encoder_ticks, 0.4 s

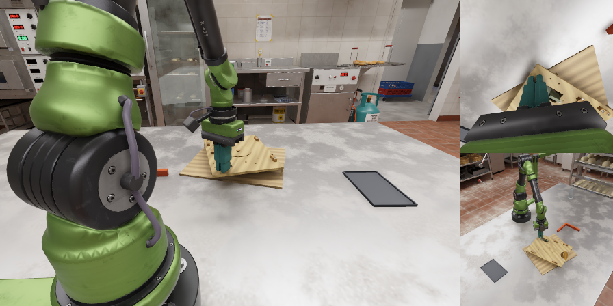R joints 24 19 3 125 -12 42 6, 310 -117 50, 0 1 -100, 60 80 1, 5. Camera -174 -122 314, 90 -2 -43, -3 -100 -1
2319,2261,2083,3469,1914,2530,2114,5

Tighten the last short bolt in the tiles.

2279,2262,2046,3470,1931,2526,2271,5
